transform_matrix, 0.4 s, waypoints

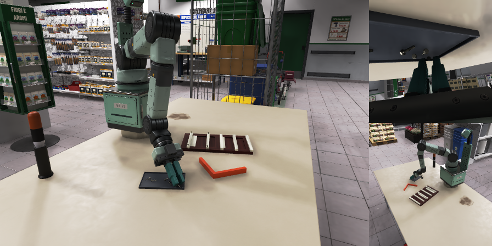R 401 -366 23, 63 -44 -64, 58 81 0, 12. Camera 700 -980 450, -39 86 -32, 91 41 0
matrix: -0.521 0.581 0.625 0.401 0.375 0.814 -0.444 -0.366 -0.767 0.003 -0.642 0.023; gripper: 0.012

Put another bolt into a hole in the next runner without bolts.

matrix: -0.520 0.581 0.626 0.401 0.374 0.814 -0.445 -0.367 -0.767 0.003 -0.641 0.020
